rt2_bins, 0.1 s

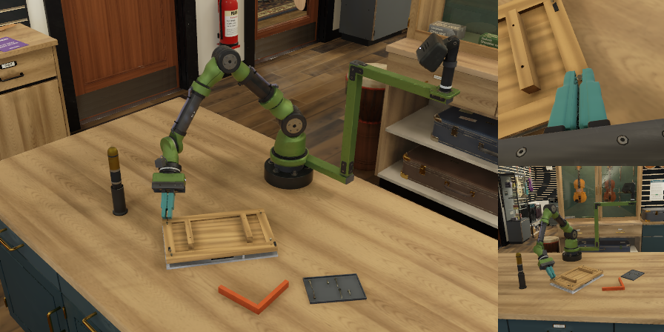R 490 -44 58, 55 53 -65, 69 -72 0, 6. Camera 1329 1145 1051, -61 -61 -50, -71 70 0

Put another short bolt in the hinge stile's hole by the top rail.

0 128 128 128 128 128 128 255
